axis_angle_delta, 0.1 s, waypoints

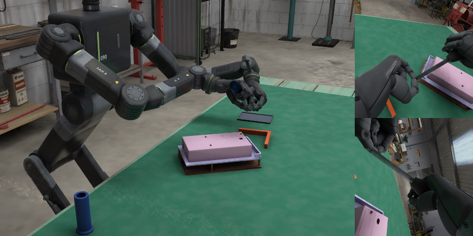R 589 112 190, 68 -36 -64, 71 54 46, 0, tips 16 44 123, 23 52 125, 6 50 124, -10 37 75, -23 36 73. L 544 241 131, -21 -76 -62, -98 15 14, 0, tips 18 -39 106, 19 -51 108, 6 -45 63, -10 -43 56, -22 -42 51. Base. Camera 1081 -1256 719, -46 81 -37, 87 49 -1

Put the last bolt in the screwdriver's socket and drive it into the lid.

right position: -0.2 0.2 -0.2; rotation: -0.81 0.54 0.22 1.3; thumb: 0.1 0.5 -0.2; index: -0.1 -0.6 -0.1; middle: 0.0 -0.2 -0.1; ring: 0.0 0.3 -1.0; little: 0.2 0.3 -1.3
left position: 0.0 -0.5 0.4; rotation: -0.31 0.62 0.72 0.7; thumb: 0.4 -1.4 -0.9; index: 0.3 1.2 -0.9; middle: 0.0 0.1 0.2; ring: 0.0 0.0 0.1; little: 0.0 0.0 0.0
base: 0.1 0.0 0.0
